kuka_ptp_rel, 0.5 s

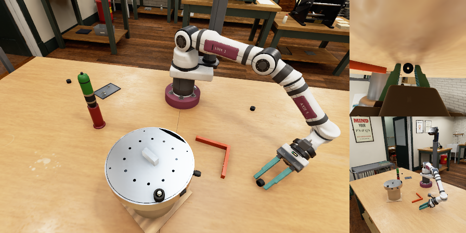R joints -59 82 46 -81 102 -79, 399 300 15, 48 -66 -57, 81 59 0, 29. Camera 715 33 552, -72 -6 -69, -13 99 5

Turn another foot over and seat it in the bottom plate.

PTP_REL {A1 2.33, A2 -7.07, A3 8.85, A4 9.37, A5 -10.84, A6 3.65}
